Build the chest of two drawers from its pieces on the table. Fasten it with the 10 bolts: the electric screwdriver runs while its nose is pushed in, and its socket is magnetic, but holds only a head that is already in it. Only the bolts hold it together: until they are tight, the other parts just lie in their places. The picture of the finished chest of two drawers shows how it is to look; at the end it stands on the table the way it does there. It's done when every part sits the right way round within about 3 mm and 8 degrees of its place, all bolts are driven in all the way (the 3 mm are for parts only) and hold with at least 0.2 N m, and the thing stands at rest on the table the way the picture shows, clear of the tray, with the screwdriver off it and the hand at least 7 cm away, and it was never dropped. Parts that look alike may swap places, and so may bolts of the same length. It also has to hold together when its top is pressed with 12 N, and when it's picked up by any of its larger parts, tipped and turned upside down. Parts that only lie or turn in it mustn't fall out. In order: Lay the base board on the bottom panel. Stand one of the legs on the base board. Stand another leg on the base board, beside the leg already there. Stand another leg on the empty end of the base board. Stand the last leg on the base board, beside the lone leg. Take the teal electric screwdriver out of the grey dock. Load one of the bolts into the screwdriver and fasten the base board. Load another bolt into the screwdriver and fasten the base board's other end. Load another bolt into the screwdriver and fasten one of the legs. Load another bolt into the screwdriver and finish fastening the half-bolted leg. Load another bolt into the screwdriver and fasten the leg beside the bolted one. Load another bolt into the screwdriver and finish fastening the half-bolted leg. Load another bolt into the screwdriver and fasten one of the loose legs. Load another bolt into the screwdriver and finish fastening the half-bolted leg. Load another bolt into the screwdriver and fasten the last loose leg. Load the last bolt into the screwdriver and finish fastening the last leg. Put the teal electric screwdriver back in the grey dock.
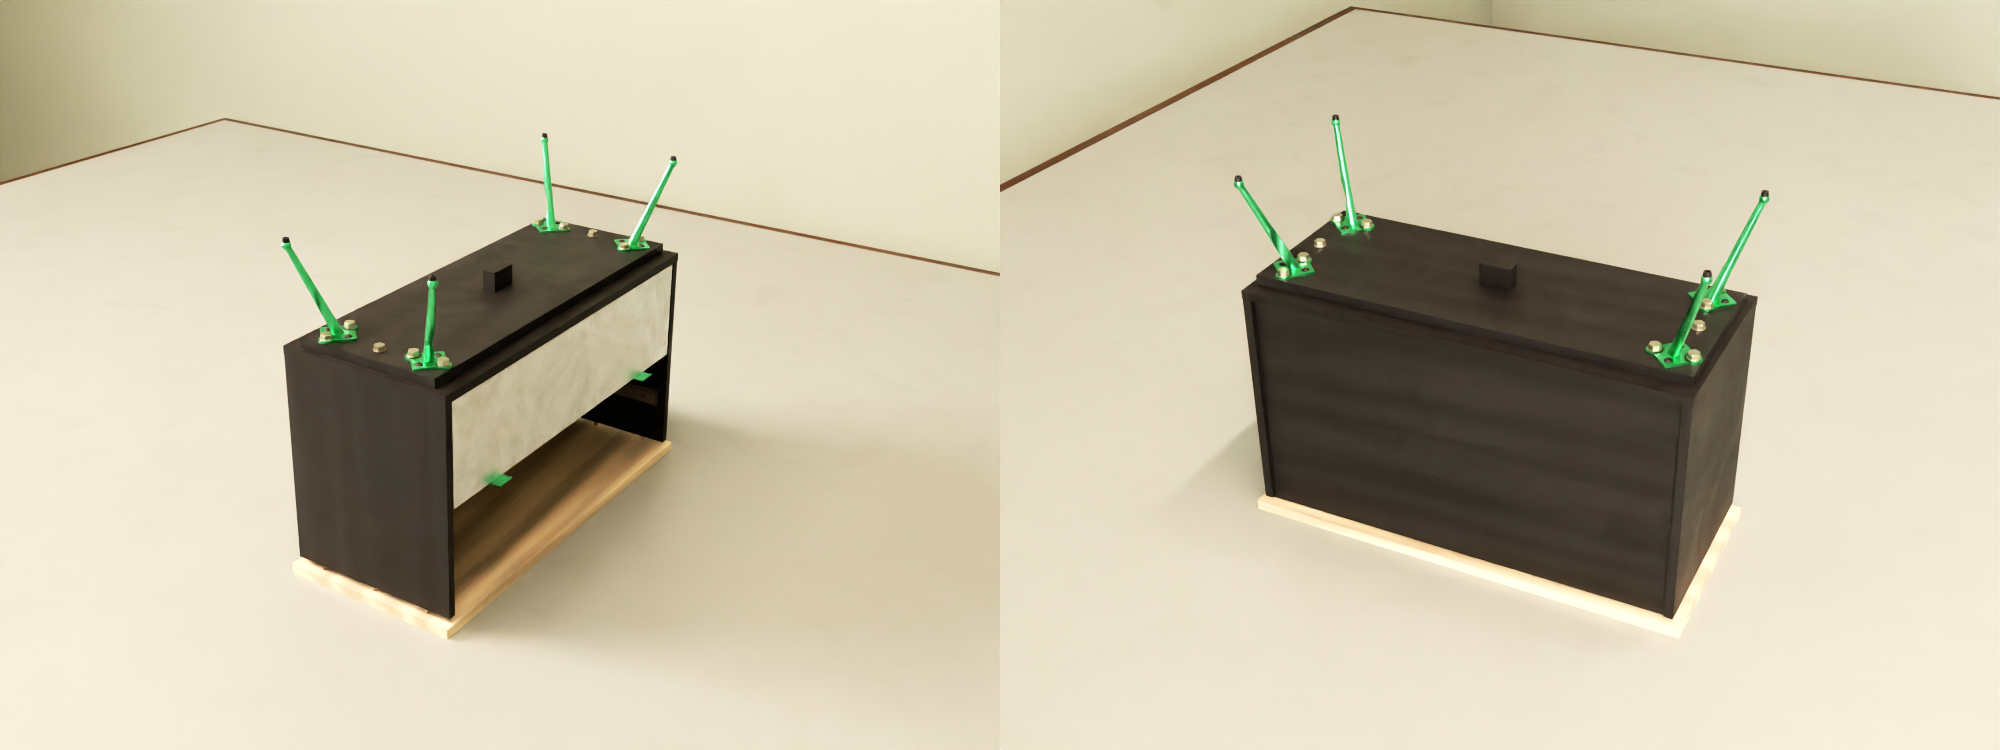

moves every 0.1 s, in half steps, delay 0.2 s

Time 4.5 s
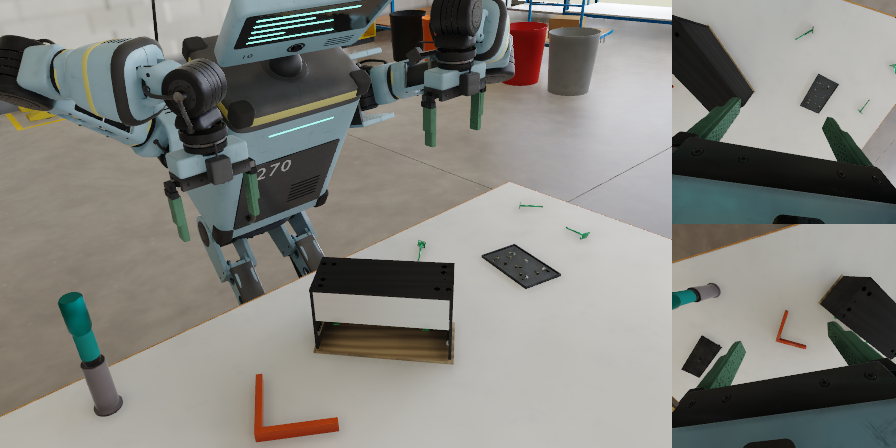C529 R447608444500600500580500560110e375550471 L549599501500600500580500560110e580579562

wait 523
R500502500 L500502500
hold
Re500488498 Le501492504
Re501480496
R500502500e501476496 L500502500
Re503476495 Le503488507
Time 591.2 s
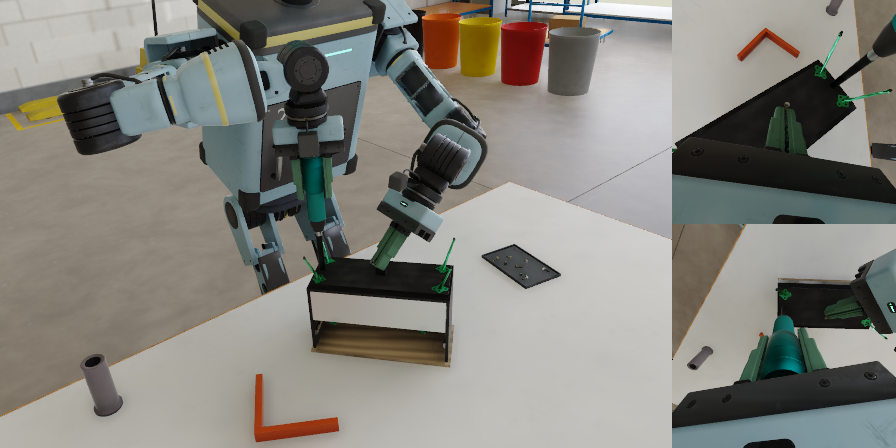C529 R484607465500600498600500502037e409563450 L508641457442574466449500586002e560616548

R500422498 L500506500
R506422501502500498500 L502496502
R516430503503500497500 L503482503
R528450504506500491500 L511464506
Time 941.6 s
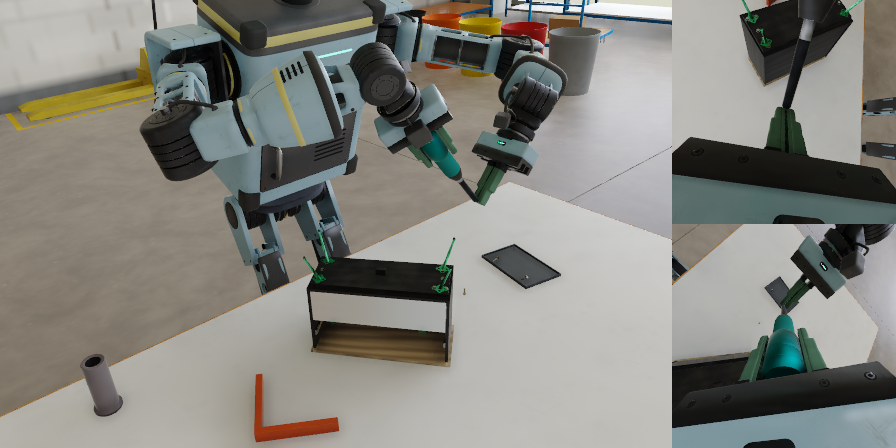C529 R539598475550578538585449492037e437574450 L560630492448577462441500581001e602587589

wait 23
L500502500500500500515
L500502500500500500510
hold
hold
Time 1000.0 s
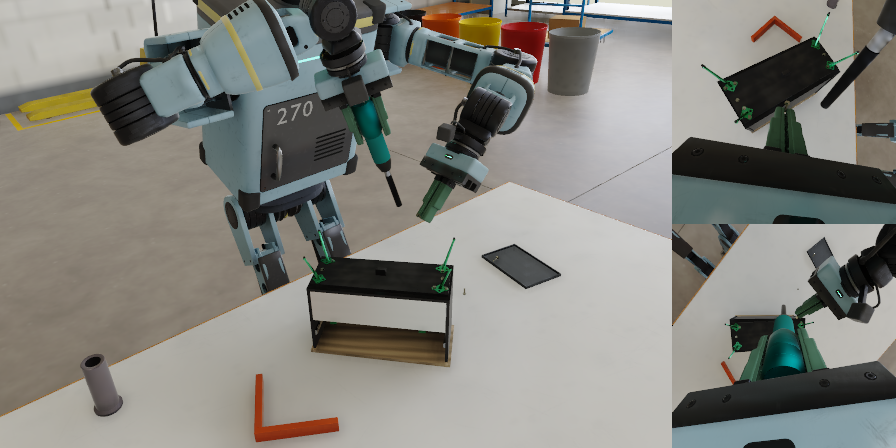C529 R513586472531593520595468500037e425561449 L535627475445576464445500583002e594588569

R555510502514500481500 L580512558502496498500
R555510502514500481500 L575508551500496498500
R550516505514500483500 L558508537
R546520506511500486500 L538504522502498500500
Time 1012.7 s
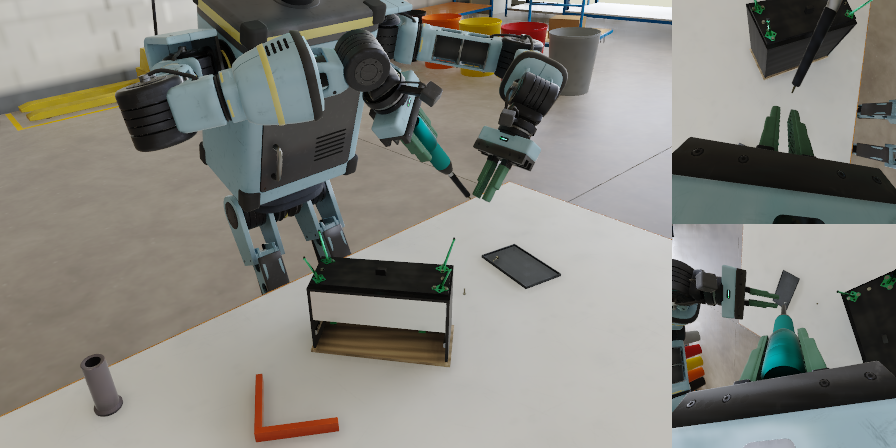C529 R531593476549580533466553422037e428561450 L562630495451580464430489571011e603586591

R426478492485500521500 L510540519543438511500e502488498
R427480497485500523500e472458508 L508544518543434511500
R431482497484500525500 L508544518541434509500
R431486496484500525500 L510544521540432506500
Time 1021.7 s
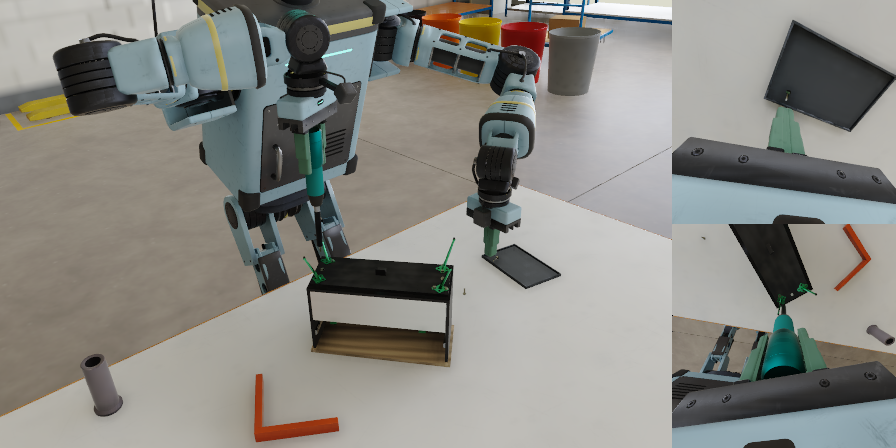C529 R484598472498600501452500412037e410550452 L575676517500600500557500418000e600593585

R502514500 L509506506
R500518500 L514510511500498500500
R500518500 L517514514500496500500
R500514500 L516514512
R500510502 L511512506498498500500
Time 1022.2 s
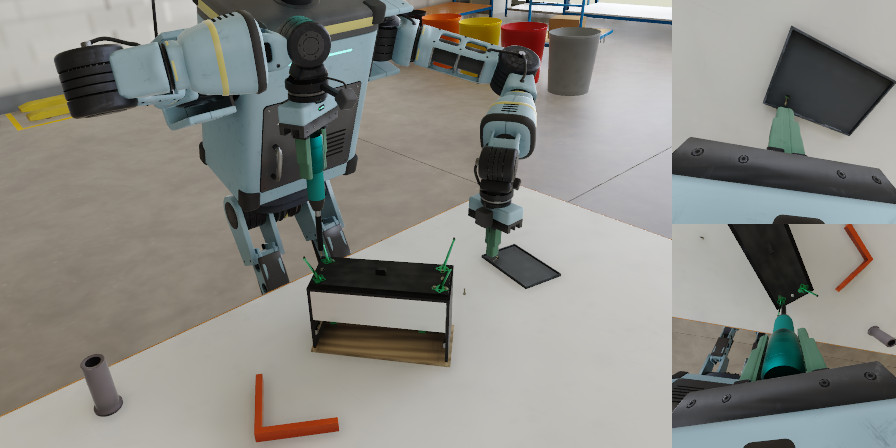C529 R484602472498600501452500412037e410551452 L577678519500600500558500419000e600594587

R502504502 L505508503
R501504504 L502508502
R501504504 L502504500
R501502504 L505502503
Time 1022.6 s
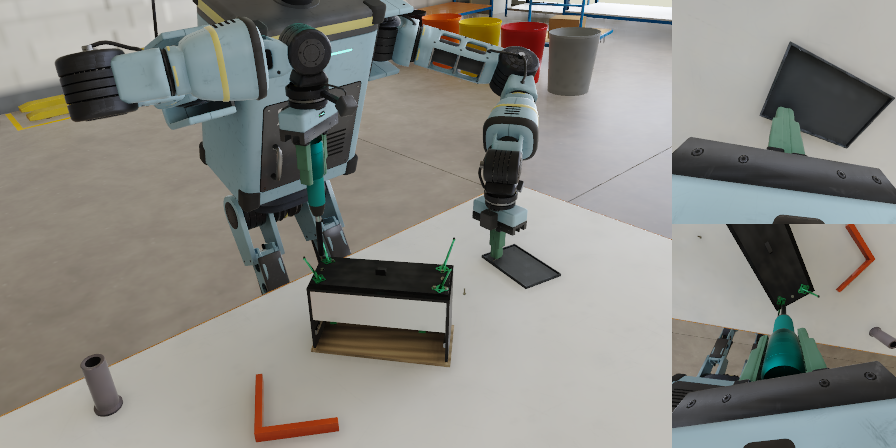C529 R484603472498600500452499413037e411552452 L579680521500600500559500419000e600594588

R500502502 L511502506
R497504497 L514502509
R495502495 L512502509
R495502493 L507502508
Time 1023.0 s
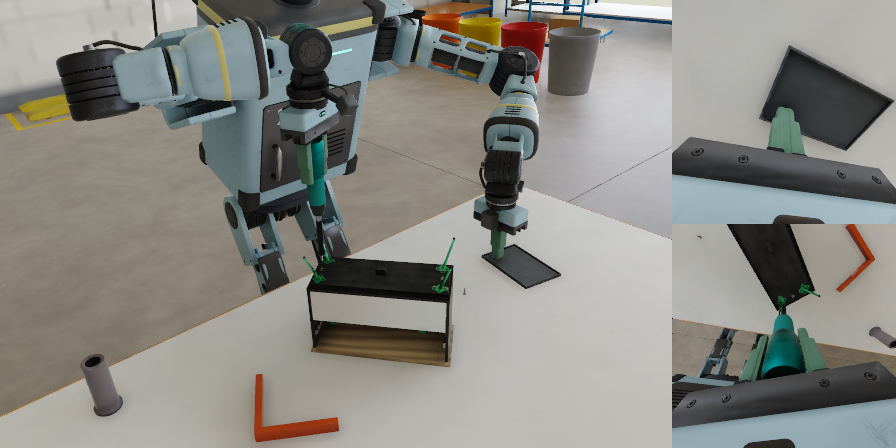C529 R484603473498600500452499412037e410552452 L580680521500600499559499419000e601594590

R499502496 L503498503
R504502501 L502496500502500500514
R507502504 L495490495500500500510
R507502504 L486486489
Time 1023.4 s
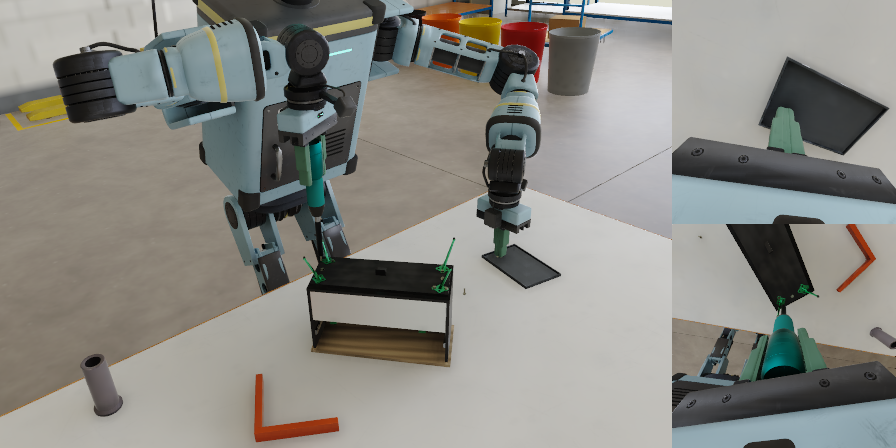C529 R483603472498600501452500413037e410552452 L582680523500600500559500419000e601594591

R502502502 L481486484500500500500
R495502503500500500500 L478488481
R491498502 L479490485
R492496500 L484494490
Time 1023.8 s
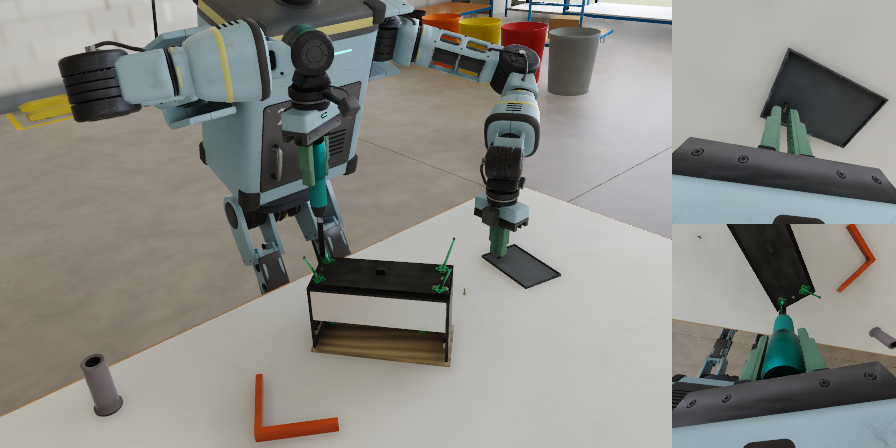C529 R484604473498600500452499412037e411552451 L579677520500600500559500419010e600594588

R496496499
R500498498
R505500497 L500500500
R505500495
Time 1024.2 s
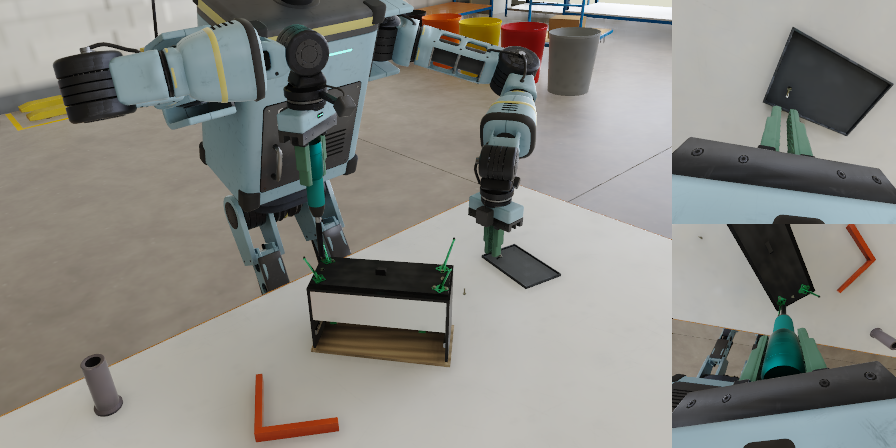C529 R483604473499600500452500412037e410553452 L576676518500600500559500419010e600594586

R502498498
R497498503
R496498509
R496498509
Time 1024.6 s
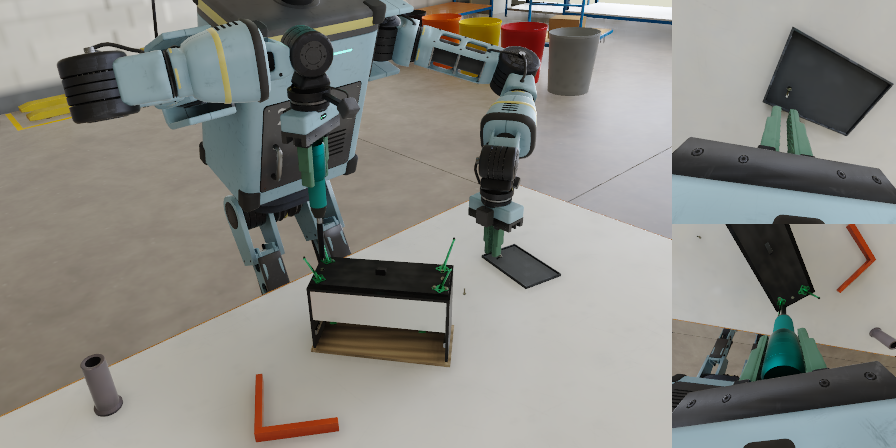C529 R484604472498600501452500412037e411553451 L576676518500600500559500419010e600594586

R497498505
R498498500
R498498498
R499500496
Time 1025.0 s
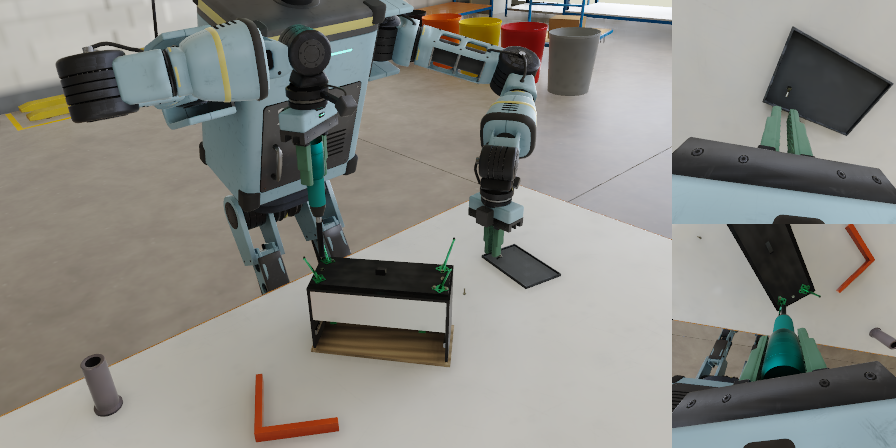C529 R484604473499600499452499412037e410552452 L576676518500600500559500419010e600594586

hold
hold
R500498500
hold
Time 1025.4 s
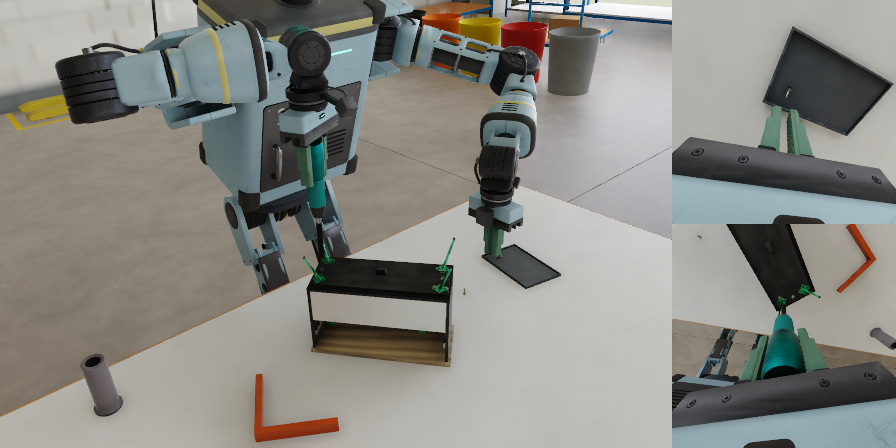C529 R484604472498600501452500412037e410553452 L576676518500600500559500419010e600594586

hold
hold
hold
hold
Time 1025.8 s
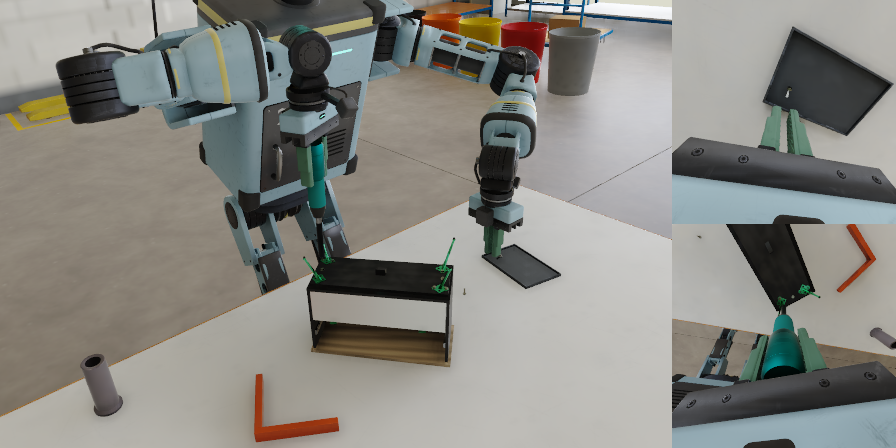C529 R484604472498600501452500412037e410553452 L576676518500600500559500419010e600594586

hold
hold
hold
hold
hold
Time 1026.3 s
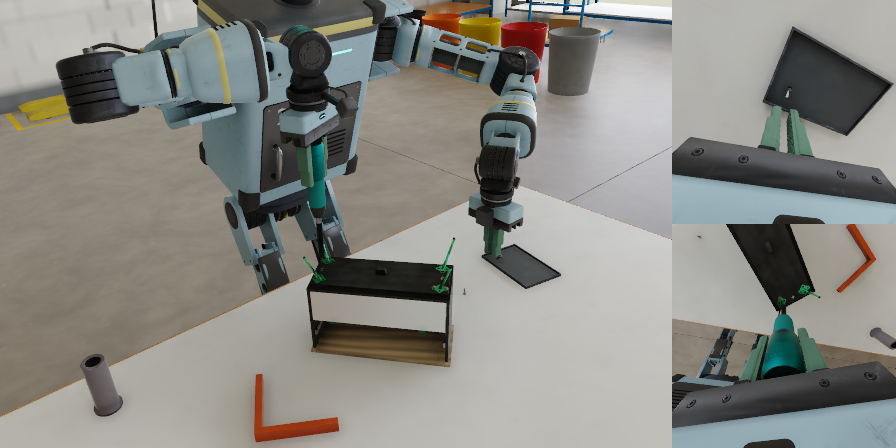C529 R484604472498600501452500412037e410553451 L576676518500600500559500419010e600594586

hold
hold
hold
hold
hold
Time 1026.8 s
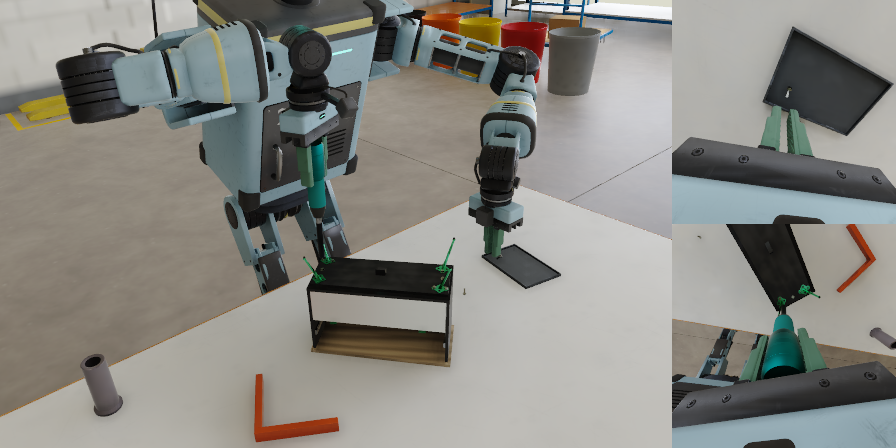C529 R484604472498600500452500412037e410553451 L576676518500600500559500419010e600594586

hold
hold
hold
hold
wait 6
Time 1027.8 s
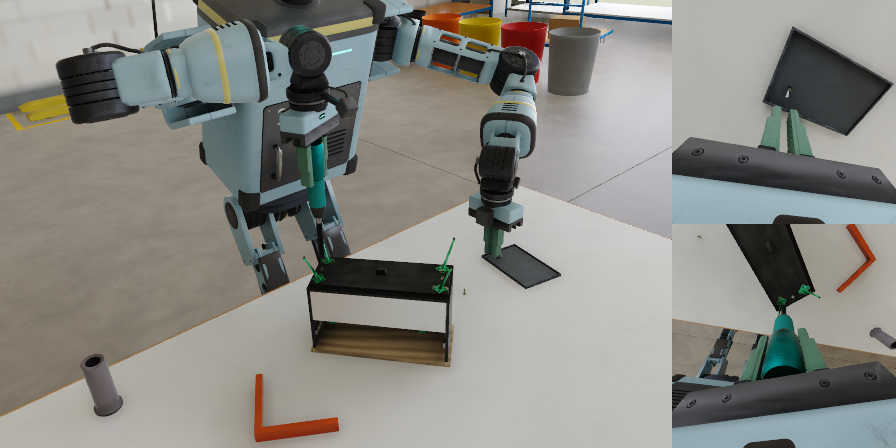C529 R484604472498600500452500412037e410553451 L576676518500600500559500419010e600594586

hold
hold
hold
hold
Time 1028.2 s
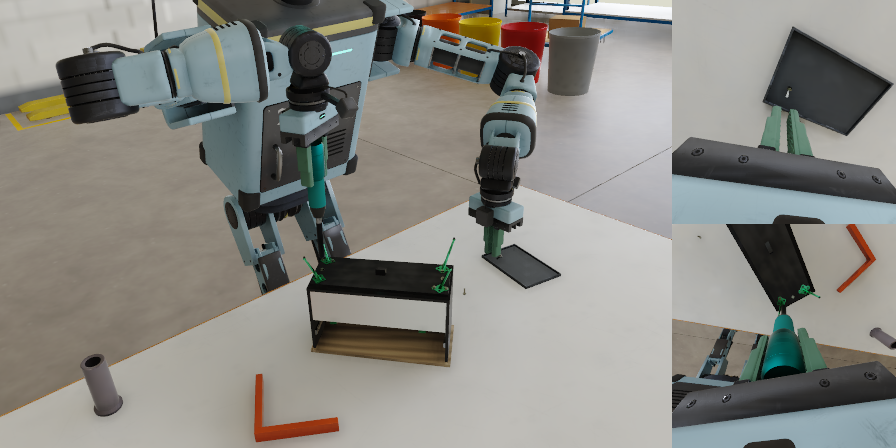C529 R484604472498600500452500412037e410553452 L576676518500600500559500419010e600594586

hold
hold
hold
hold
hold
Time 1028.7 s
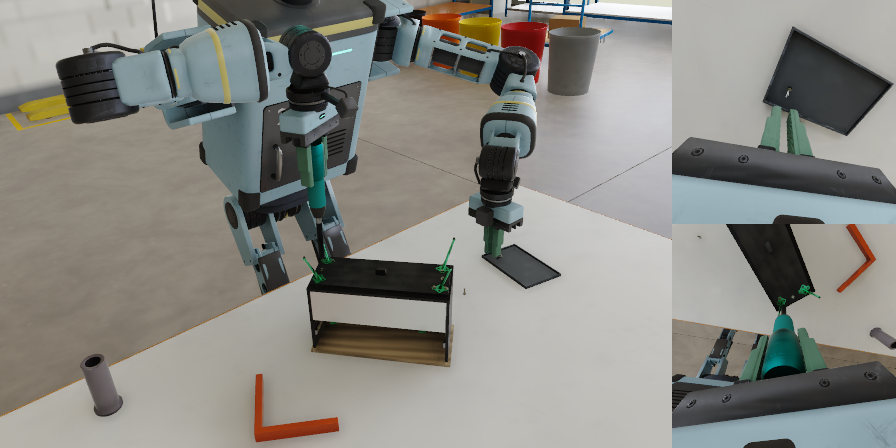C529 R484604472498600500452500412037e410553451 L576676518500600500559500419010e600594586

hold
hold
hold
hold
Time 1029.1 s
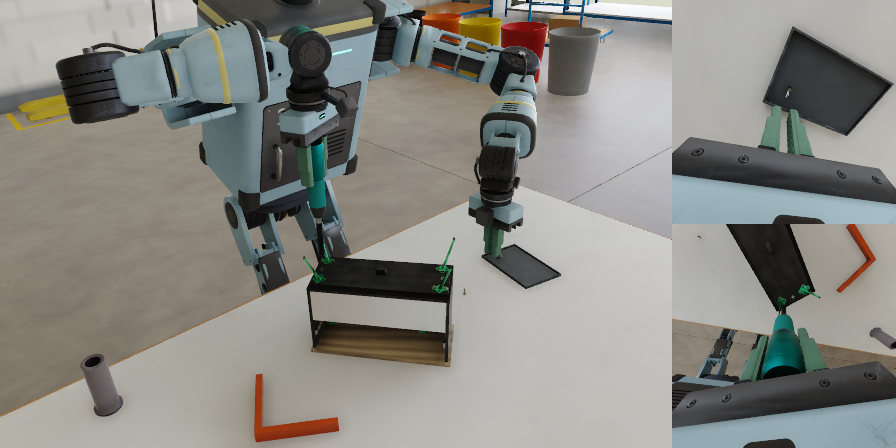C529 R484604472498600500452500412037e410553451 L576676518500600500559500419010e600594586

hold
hold
hold
hold
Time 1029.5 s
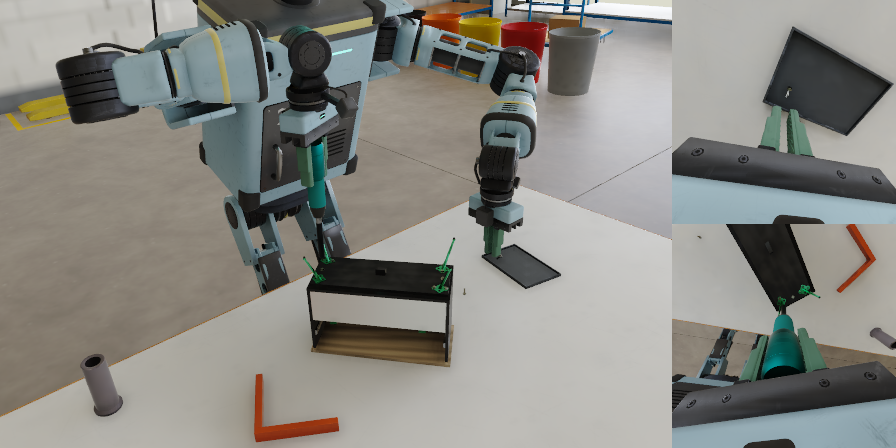C529 R484604472498600500452500412037e410553451 L576676518500600500559500419010e600594586

hold
hold
R500500500 L502500502500500500505
R500504500e502496500 L503502503500502500500
R500508500 L507506506500504500500
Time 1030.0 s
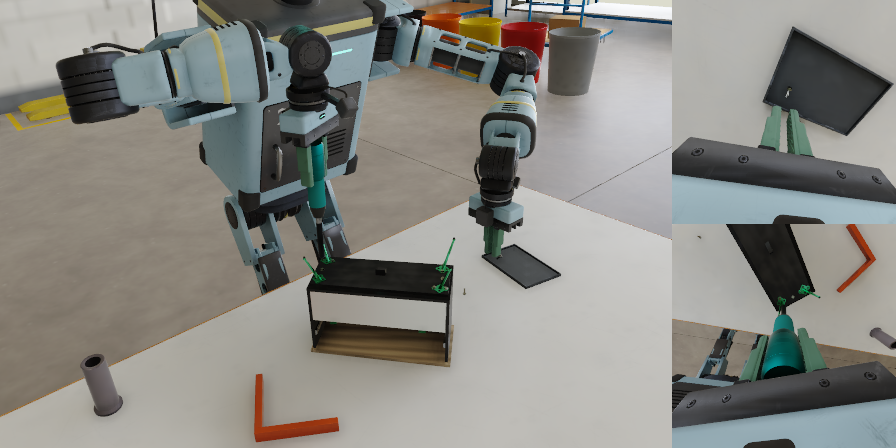C529 R484604472498600500452500412037e411553451 L576676518500600500559500419010e600594586

R498510500 L510510510500504500497
R498512502 L512514511500504500500
L510516508500504500500
R498510502 L507514504e500498500
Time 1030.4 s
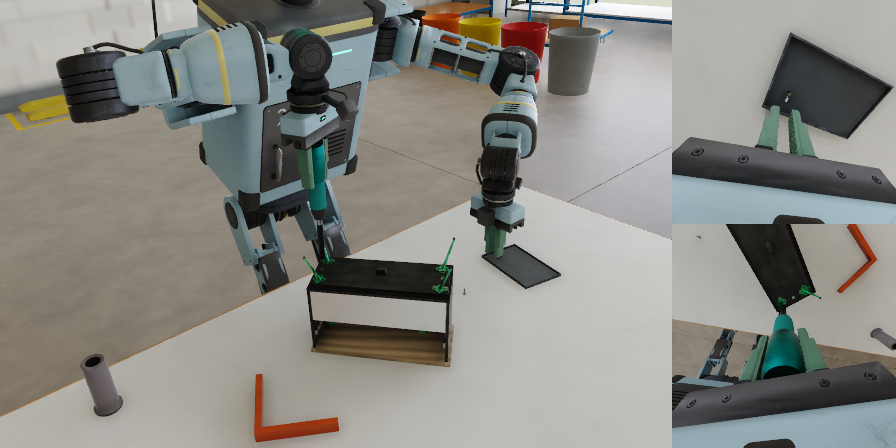C529 R484606472498600500452500412037e410553451 L578678520500600500557500418012e600594588

L502514500500502500500
R498508500 L500510498
L498508500
R498508500 L500504498
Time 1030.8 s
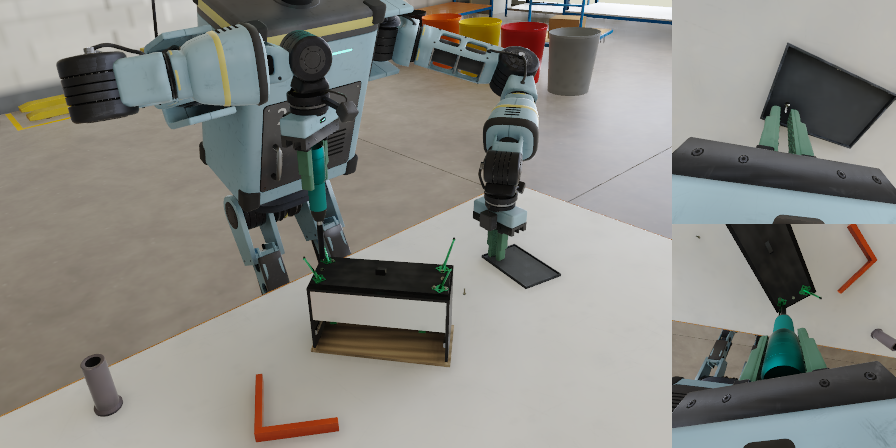C529 R484606473499600500452499412037e410553451 L579681521500600500555500417012e600595588

hold
hold
R498508500 L500502500500500500488
hold
